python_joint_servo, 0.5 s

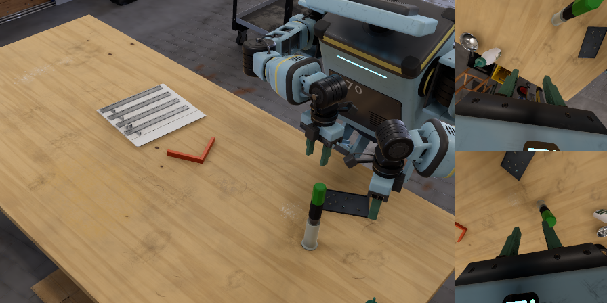R joints 119 -3 -79 76 93 -101 -91, 469 83 1061, 0 0 -100, 16 99 0, 44. L joints 117 50 -78 93 -87 105 -26, 525 301 1063, 0 0 -100, -94 -33 0, 50. Torso joints 435. Base. Camera 1504 685 2036, -57 -51 -64, -68 73 3
right.servo_j([2.075, -0.047, -1.384, 1.327, 1.620, -1.770, -1.591])
right.gripper.move(0.044)
left.servo_j([2.041, 0.864, -1.357, 1.625, -1.517, 1.829, -0.456])
left.gripper.move(0.050)
torso.move(0.435)
base.move(0.000, 0.000, 0.000)

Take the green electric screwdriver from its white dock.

right.servo_j([2.068, -0.098, -1.386, 1.239, 1.597, -1.765, -1.177])
right.gripper.move(0.049)
